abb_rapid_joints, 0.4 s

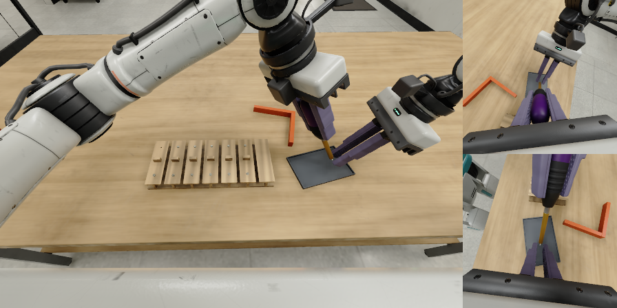R joints 67 73 -67 112 -76 80 -54, 404 -265 44, 0 40 -91, 100 0 0, 15. L joints 78 2 -63 92 80 -83 26, 403 -178 151, 0 -55 -84, -85 -44 29, 31. Torso joints 231. Base. Camera 142 0 429, 58 0 -82, 0 -100 0
T_ROB_R: MoveAbsJ [67.5,73.2,-66.6,111.6,-76.3,79.7,-54.0], vmax, fine, tool0;
T_ROB_R: g_MoveTo 15.3;
T_ROB_L: MoveAbsJ [77.9,1.6,-63.3,91.6,80.3,-82.9,26.4], vmax, fine, tool0;
T_ROB_L: g_MoveTo 31.2;
Set_torso [230.8];
Set_base [0.0,0.0,0.0];

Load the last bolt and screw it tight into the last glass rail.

T_ROB_R: g_MoveTo 16.8;
T_ROB_L: MoveAbsJ [78.3,1.8,-62.9,91.7,80.7,-83.4,26.5], vmax, fine, tool0;
T_ROB_L: g_MoveTo 0.0;
Set_base [0.1,-0.1,0.0];
